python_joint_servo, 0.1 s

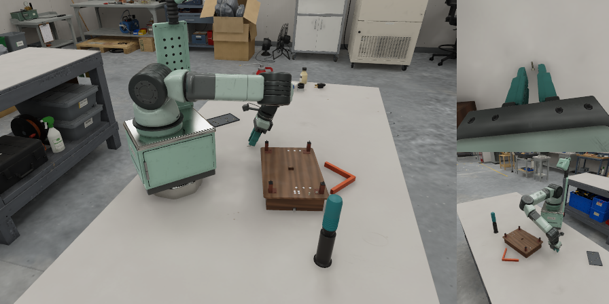R joints -54 89 65 97 -68 68 79, -88 385 26, -17 -34 -93, -89 46 0, 20. Camera 920 -245 697, -76 39 -52, 46 89 -2
arm.servo_j([-0.937, 1.555, 1.137, 1.692, -1.187, 1.183, 1.372])
arm.gripper.move(0.020)

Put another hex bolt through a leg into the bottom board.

arm.servo_j([-0.958, 1.647, 1.170, 1.495, -0.988, 1.354, 1.178])
